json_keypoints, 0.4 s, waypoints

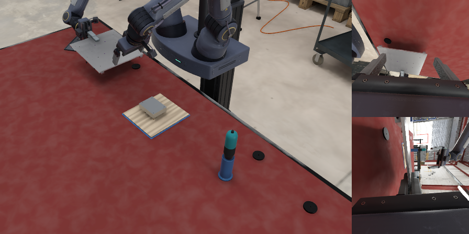R 461 -189 109, -5 99 -13, -3 13 99, 4. L 488 137 199, -4 -55 -83, 100 4 -7, 110. Base. Camera 1035 1109 872, -47 -58 -67, -78 62 0
{"right": {"points": [467.1, -307.7, 124.1, 461.7, -190.3, 96.7, 460.9, -187.3, 120.4]}, "left": {"points": [492.1, 202.7, 298.8, 552.4, 139.6, 193.8, 422.8, 134.0, 203.3]}, "base": [0.0, 0.0, 0.000]}

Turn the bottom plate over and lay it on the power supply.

{"right": {"points": [466.9, -308.9, 116.5, 460.7, -191.0, 92.6, 460.6, -188.7, 112.5]}, "left": {"points": [491.1, 191.6, 302.3, 551.1, 135.4, 193.4, 421.4, 145.1, 194.6]}, "base": [0.0, -0.3, 0.000]}
